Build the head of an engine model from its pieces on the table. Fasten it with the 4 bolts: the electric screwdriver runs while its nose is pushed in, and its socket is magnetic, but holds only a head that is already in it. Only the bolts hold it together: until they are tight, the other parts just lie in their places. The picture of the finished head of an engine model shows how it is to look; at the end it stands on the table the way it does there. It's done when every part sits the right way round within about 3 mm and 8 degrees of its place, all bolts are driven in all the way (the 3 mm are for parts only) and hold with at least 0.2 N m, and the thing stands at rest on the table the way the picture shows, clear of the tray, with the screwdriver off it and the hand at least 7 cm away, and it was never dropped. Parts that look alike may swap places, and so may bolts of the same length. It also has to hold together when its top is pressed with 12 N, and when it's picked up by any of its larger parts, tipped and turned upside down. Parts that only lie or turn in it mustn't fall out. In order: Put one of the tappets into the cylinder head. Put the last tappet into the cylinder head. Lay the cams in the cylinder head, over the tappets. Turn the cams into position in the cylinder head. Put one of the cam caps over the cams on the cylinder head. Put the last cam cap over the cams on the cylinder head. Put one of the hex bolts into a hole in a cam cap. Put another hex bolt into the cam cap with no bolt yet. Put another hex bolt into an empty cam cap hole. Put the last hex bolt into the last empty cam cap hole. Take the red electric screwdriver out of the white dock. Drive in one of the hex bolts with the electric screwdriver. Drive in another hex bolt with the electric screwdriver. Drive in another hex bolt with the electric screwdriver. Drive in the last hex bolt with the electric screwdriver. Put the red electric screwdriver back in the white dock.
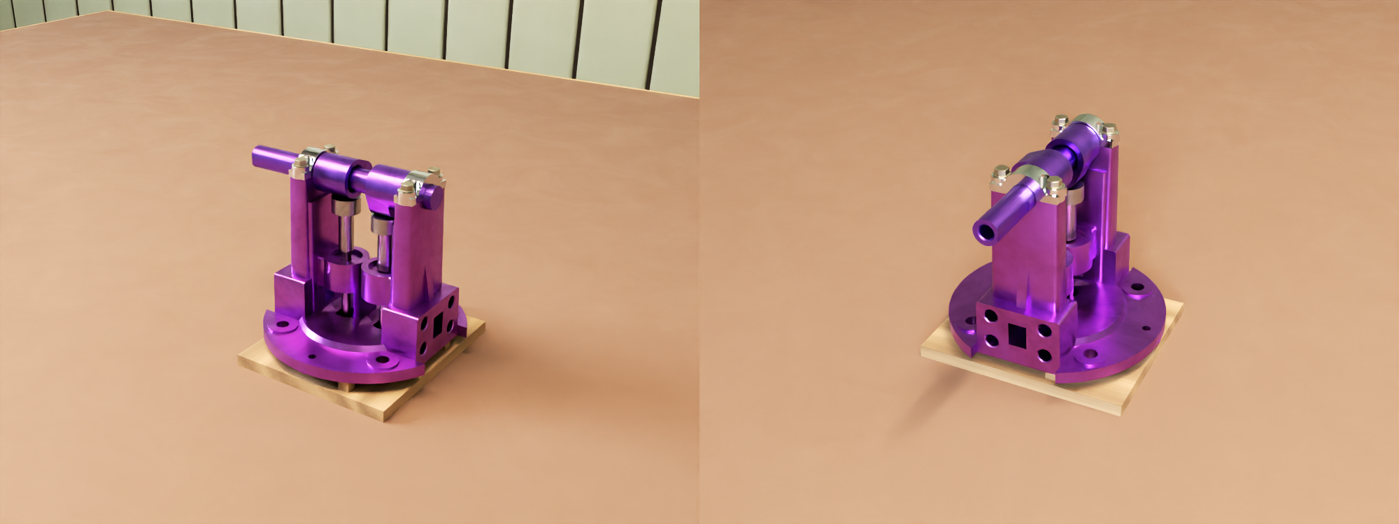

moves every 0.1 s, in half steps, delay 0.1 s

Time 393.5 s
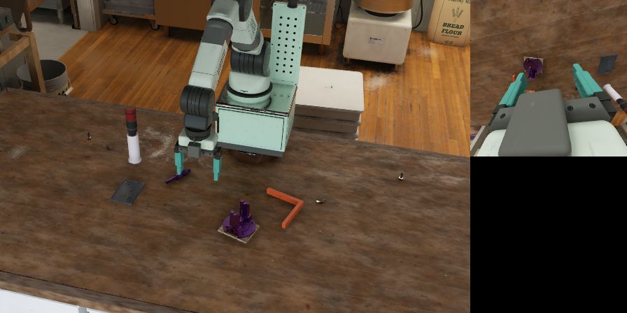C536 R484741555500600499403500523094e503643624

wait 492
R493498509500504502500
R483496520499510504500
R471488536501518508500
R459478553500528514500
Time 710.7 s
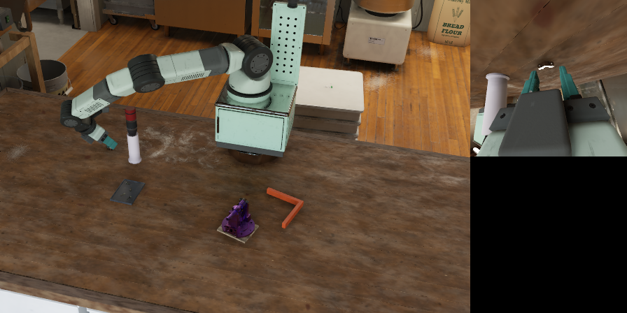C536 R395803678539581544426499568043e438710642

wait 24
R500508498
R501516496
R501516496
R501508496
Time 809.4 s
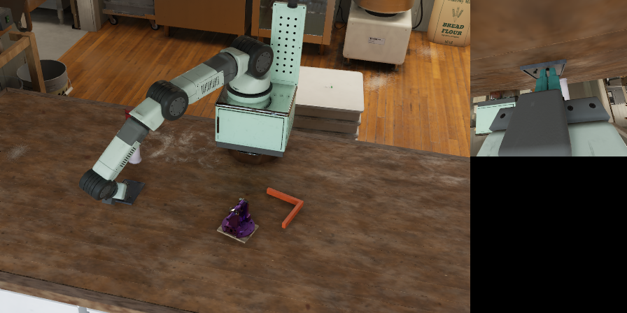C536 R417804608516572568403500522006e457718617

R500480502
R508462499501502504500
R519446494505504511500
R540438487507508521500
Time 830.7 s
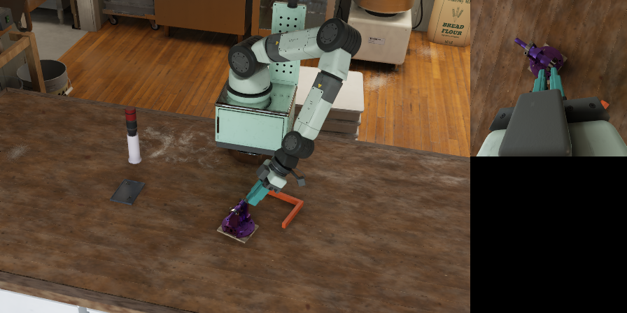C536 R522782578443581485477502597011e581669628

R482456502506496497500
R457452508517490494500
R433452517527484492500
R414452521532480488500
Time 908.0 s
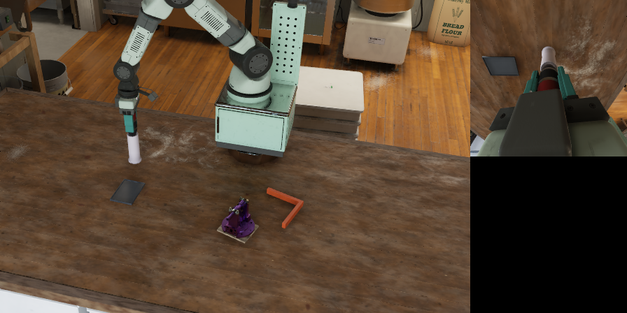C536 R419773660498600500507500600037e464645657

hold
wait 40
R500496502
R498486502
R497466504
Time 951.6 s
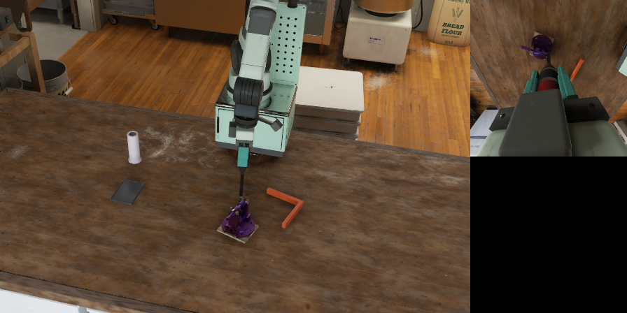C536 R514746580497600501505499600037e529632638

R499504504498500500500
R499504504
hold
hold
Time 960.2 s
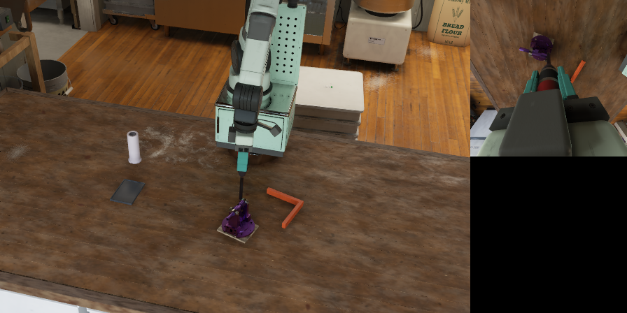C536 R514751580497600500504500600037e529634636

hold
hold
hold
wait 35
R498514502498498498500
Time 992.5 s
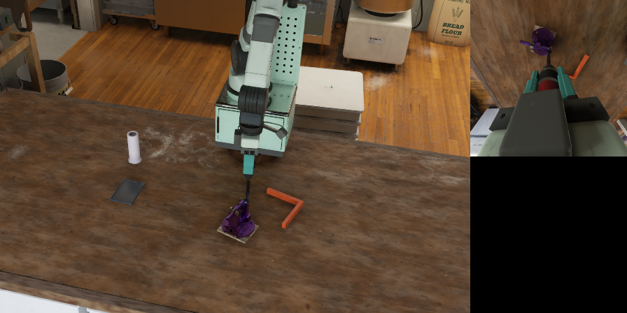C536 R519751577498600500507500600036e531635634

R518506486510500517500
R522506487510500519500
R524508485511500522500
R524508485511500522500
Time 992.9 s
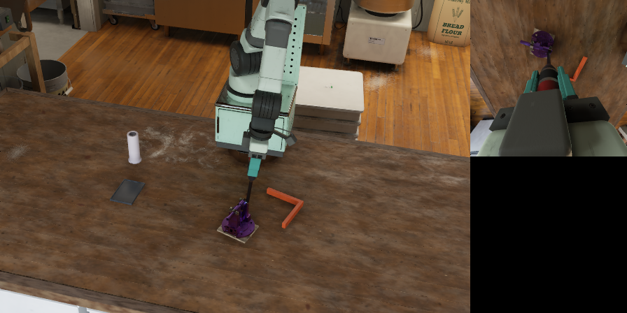C536 R523751575484598508507493599036e542640630

R520508487511500520500
R520506489510500519500
R520508489510500519500
R517508492508500517500
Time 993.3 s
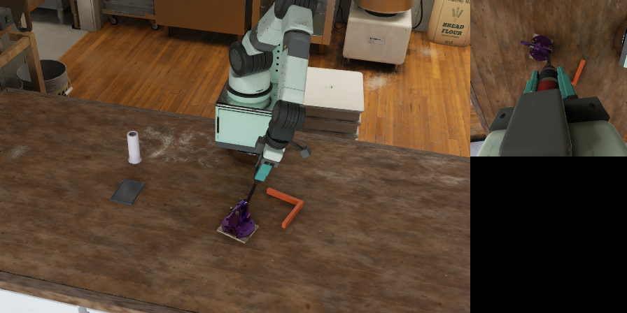C536 R528752572470594517509485598036e551647625

R507504495505500509500
hold
hold
hold
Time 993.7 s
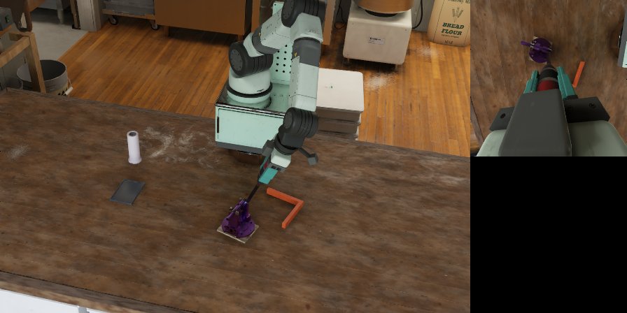C536 R530752571465592520510482598036e553649624

hold
hold
R500496498
R504486497
R499474494498500498500
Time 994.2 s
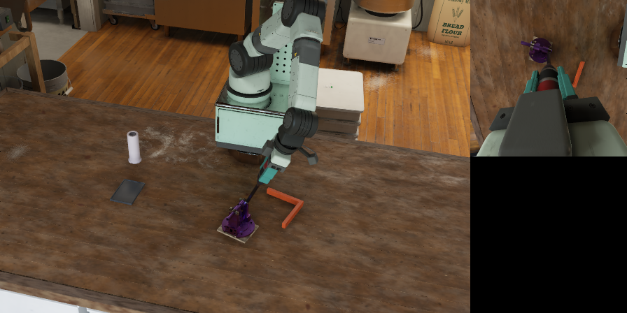C536 R530751570465591520510482598036e553649624

R485468492495500491500
R465474493490500485500
R446484497485502478500
R438492498483502476500
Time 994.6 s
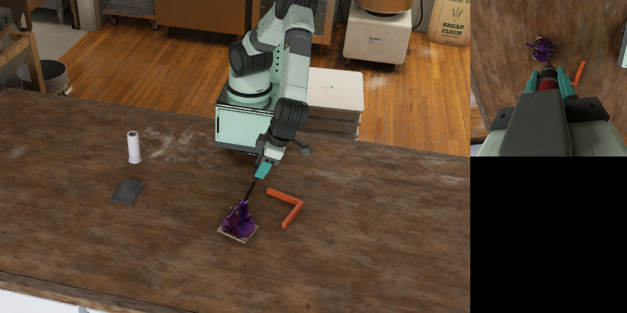C536 R523747569475596514509488599036e545643627

R439496492485502476500
R446498493487502478500
R452496496488502482500
R458494500490500485500
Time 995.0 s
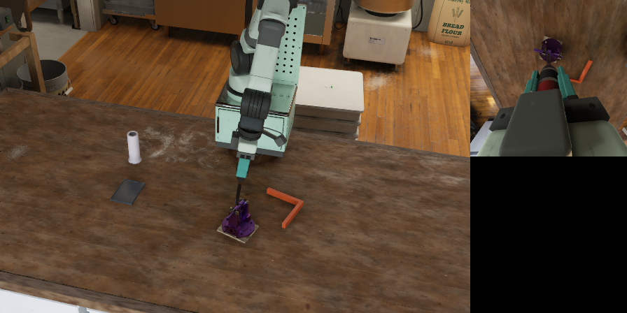C536 R511746568491600504509497600036e532639629

R468494500493500489500
R480496497497500494500
R490498497498500498500
hold
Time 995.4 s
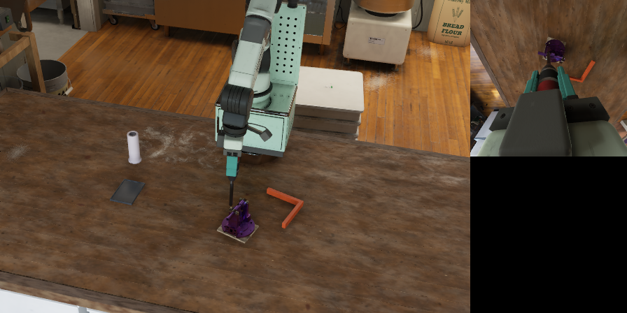C536 R506746567497600501509500600036e527638629

hold
R496498499500500498500
hold
hold
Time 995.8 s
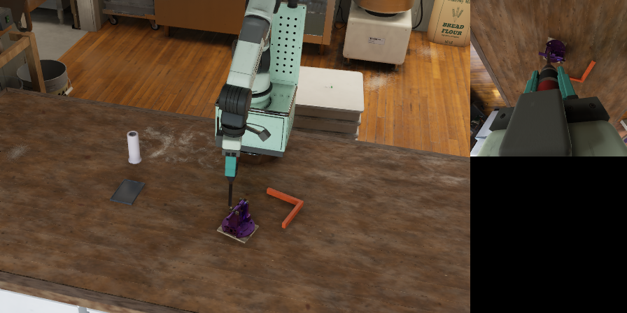C536 R505746567498600500509500600036e526638629

R502498500
hold
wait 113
R504502503
R510506501502500502500
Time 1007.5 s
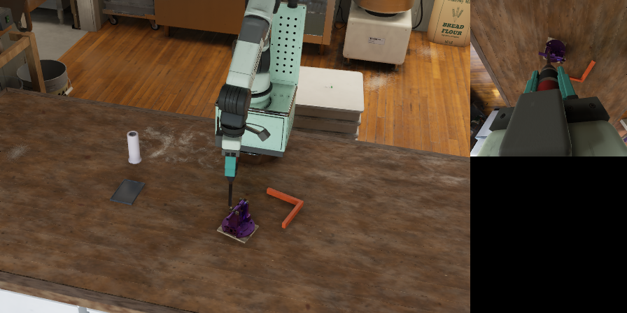C536 R506746567498600500509500600036e526638629

R508506501
hold
hold
hold
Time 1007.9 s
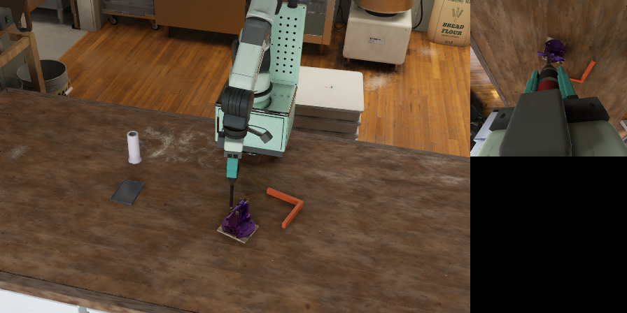C536 R507747568497600501509499600036e527638629

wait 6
R500500502498500500500
R500502502
hold
hold
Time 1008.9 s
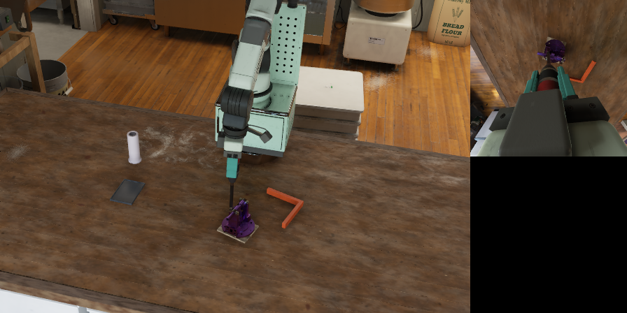C536 R507747568497600500509500600036e527638629

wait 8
R500500500
R500502500
R500504500
R500504500
hold
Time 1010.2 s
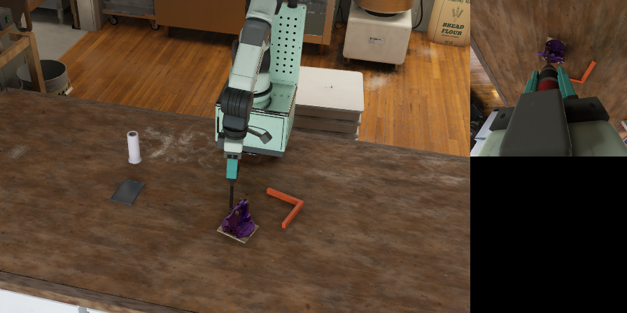C536 R507748568497600500509500600036e527639628

hold
hold
hold
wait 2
R502498500
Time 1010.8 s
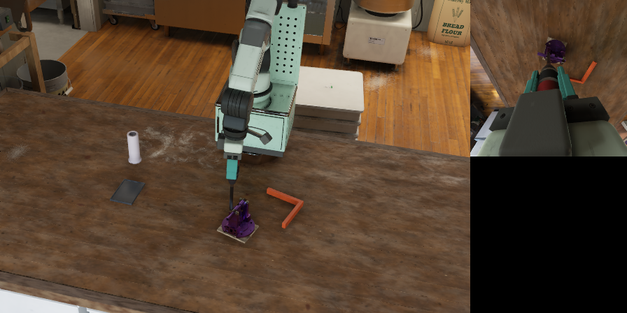C536 R507749568496600500509500600036e527639628

hold
hold
hold
hold
R500502500
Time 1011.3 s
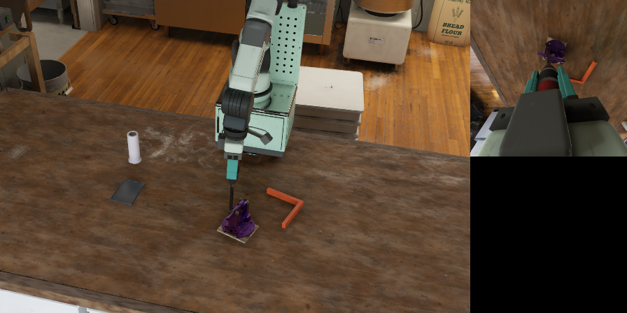C536 R507749568496600500509500600036e527639628

R500506500
R500510500
hold
R502508502
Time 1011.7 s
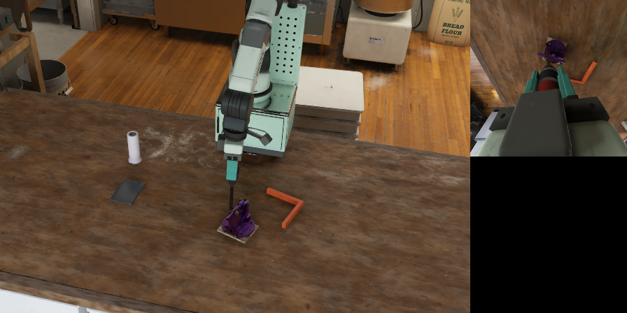C536 R507749568496600500509500600036e527639628

hold
hold
hold
R502508500
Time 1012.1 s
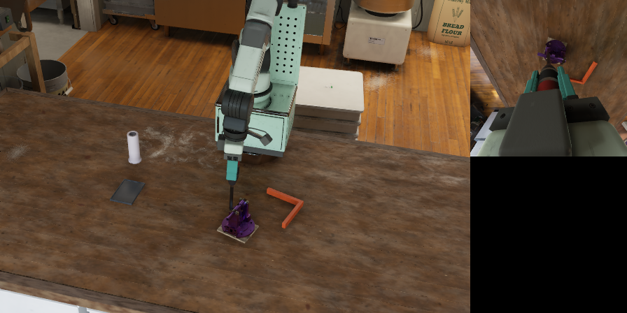C536 R507750568496600500509500600036e527639628

hold
R500508502
hold
R502508502
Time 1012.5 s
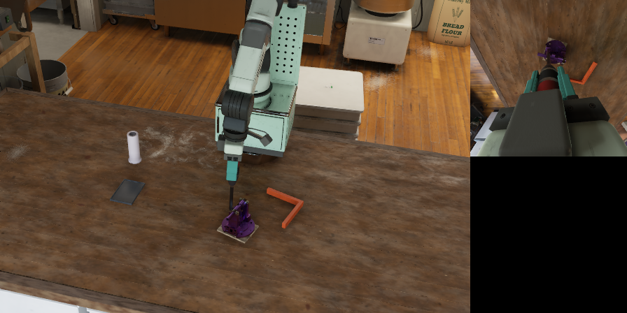C536 R507750568496600500509500600036e527639628

hold
hold
hold
hold
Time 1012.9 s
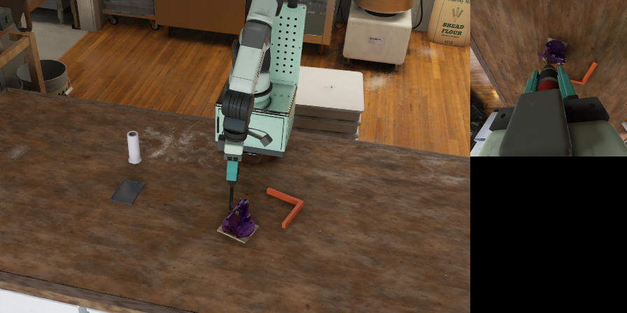C536 R507750568496600500509500600036e527639628

hold
hold
hold
R500510500
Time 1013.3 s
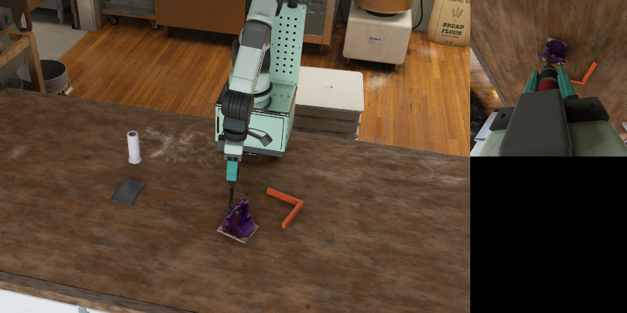C536 R507750568496600500509500600036e527639628

R498512502
R498514502
hold
R500514502
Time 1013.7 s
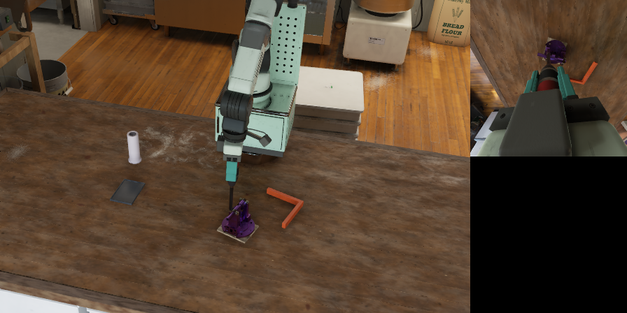C536 R506750568497600500509500600036e527639627

R500516502
hold
hold
hold
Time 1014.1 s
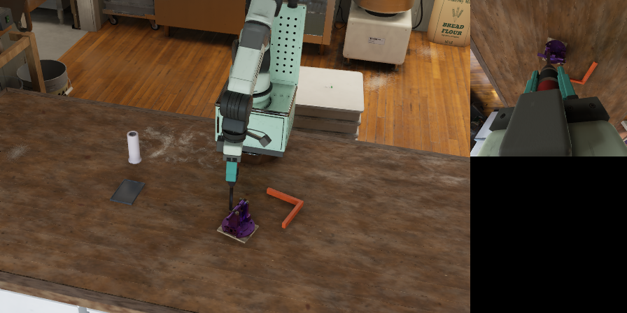C536 R506750568497600500509500600036e527639627

hold
R500516502
hold
R500516502
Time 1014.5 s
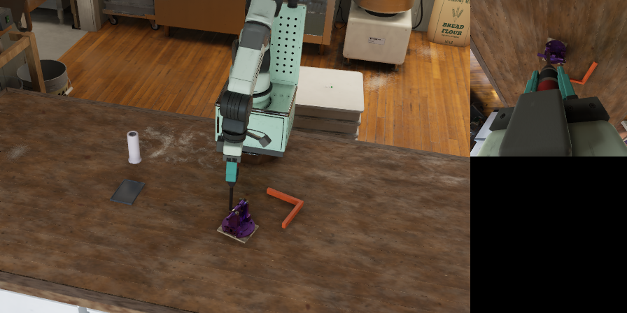C536 R506751568497600500509500600036e527640627

hold
hold
R500516502
hold
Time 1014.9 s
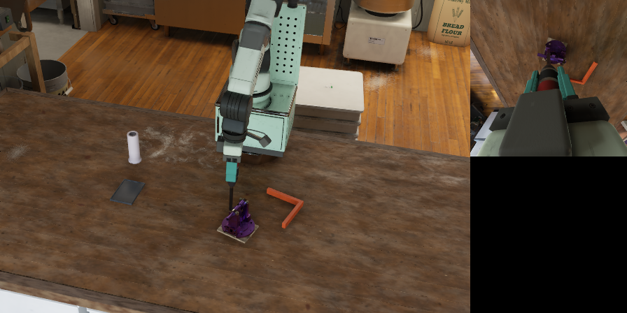C536 R506751568497600500509500600036e527640627

hold
hold
hold
hold
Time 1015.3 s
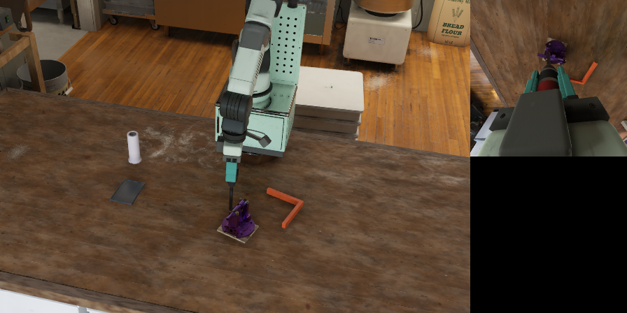C536 R506751568497600500509500600036e527640627

R500516502
hold
hold
hold
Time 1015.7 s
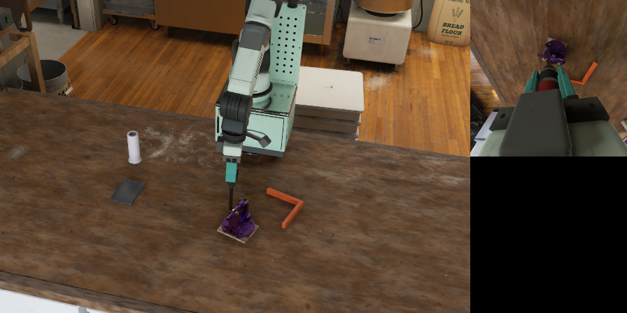C536 R506751568497600500509500600036e527640627

hold
R500516502
hold
hold
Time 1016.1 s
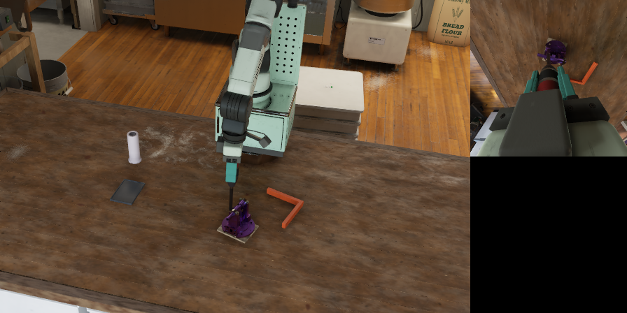C536 R506751568497600501509500600036e527640627

hold
hold
R502516502
hold
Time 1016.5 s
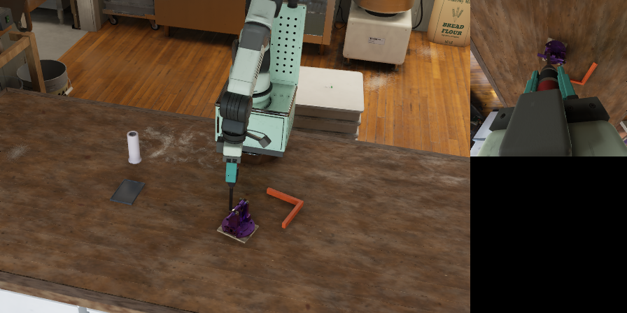C536 R506751568497600500508500600036e527640627

hold
hold
hold
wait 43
R495512505497500496500
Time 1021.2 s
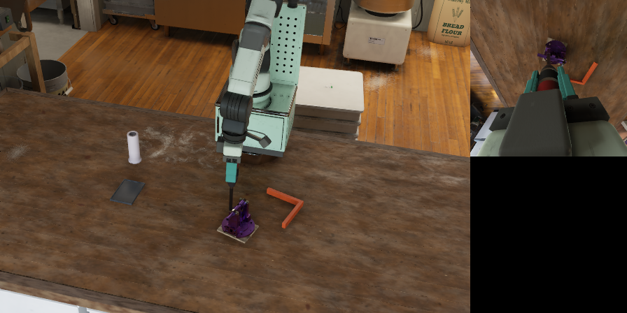C536 R506751568497600500509500600036e527640627

R489508509493500489500
R480508513490500483500
R478506515489500480500
R480508517487502480500
